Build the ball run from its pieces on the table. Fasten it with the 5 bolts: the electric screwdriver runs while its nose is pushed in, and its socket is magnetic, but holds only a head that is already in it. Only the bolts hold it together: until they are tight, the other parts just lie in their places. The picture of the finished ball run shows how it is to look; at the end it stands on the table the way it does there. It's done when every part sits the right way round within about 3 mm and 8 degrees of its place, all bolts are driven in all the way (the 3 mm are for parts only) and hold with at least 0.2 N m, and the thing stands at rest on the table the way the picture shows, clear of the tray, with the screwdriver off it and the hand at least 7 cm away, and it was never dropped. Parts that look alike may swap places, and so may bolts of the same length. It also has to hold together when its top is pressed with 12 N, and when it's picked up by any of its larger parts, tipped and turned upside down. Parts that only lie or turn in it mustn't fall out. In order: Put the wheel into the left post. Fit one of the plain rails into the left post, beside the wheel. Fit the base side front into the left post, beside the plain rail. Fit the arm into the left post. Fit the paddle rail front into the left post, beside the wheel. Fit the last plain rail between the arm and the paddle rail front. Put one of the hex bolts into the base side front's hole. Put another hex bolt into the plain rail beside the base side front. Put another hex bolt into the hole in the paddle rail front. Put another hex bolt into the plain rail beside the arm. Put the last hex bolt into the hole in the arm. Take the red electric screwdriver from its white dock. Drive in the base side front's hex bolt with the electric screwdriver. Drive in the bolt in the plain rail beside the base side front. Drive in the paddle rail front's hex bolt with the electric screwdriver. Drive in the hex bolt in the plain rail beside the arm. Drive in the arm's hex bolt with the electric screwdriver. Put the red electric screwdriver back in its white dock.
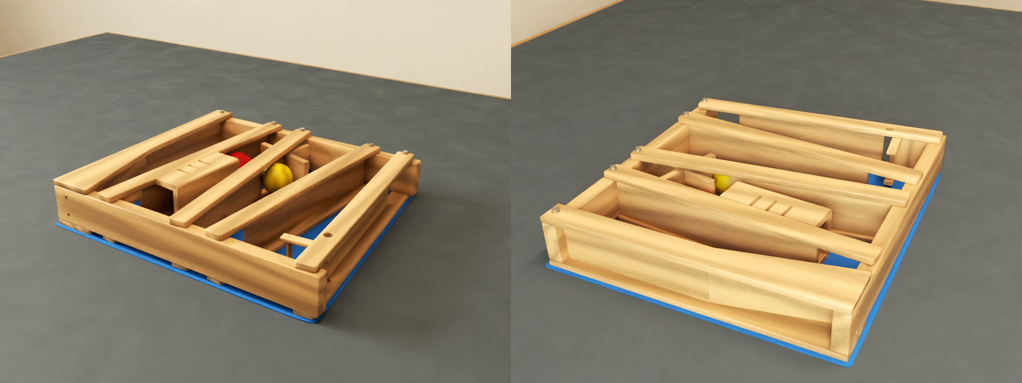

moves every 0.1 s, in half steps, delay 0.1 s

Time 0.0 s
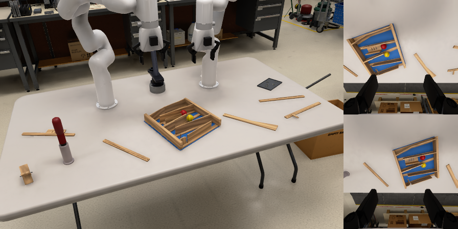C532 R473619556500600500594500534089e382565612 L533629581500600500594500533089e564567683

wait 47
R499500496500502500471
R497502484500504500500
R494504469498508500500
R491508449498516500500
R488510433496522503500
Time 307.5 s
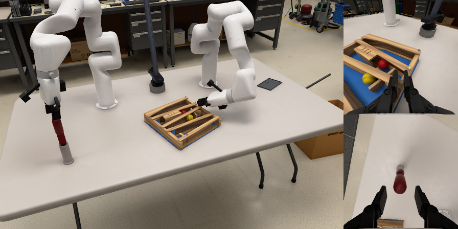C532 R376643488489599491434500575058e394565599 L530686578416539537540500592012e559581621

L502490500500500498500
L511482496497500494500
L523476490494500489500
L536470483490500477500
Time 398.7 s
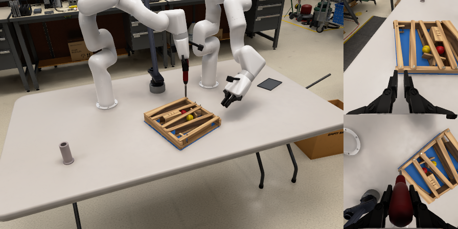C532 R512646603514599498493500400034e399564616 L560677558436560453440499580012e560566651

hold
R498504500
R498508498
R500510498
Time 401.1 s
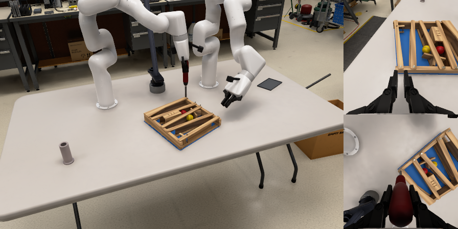C532 R512648603515599498493499400034e399564616 L560677558436560453440499580012e560566651

R496514499
hold
hold
hold
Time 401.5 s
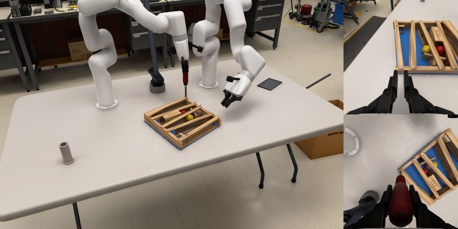C532 R512648603515599498493499400034e399564616 L560677558436560453440499580012e560566651

R496514501
hold
R496514501
hold
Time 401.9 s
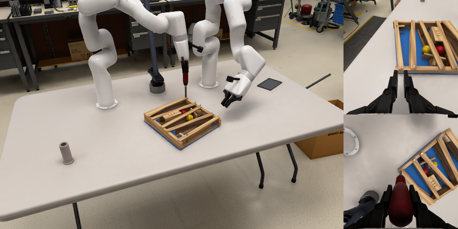C532 R512648603515599498493499400034e399564616 L560677558436560453440499580012e560566651

hold
R496514501
hold
R496514501
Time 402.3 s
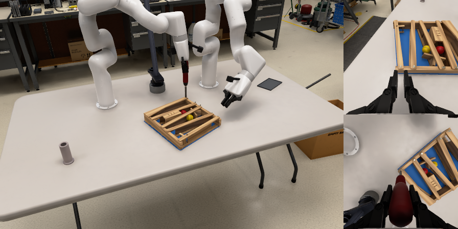C532 R512648603515599498493499400034e399564616 L560677558436560453440499580012e560566651

hold
R496516501
hold
hold
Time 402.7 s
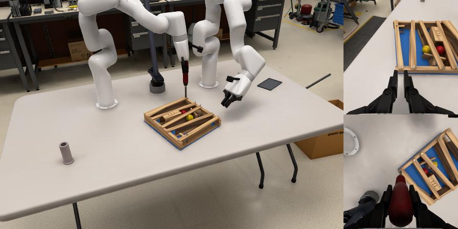C532 R512649603515599498493499400034e399564616 L560677558436560453440499580012e560566651

hold
hold
hold
hold
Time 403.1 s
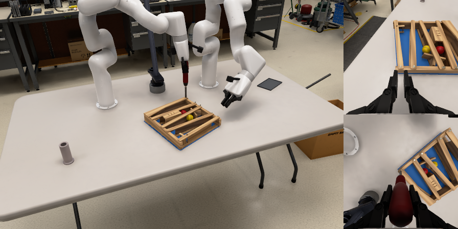C532 R512649603515599498493499400034e399564616 L560677558436560453440499580012e560566651

hold
hold
hold
hold
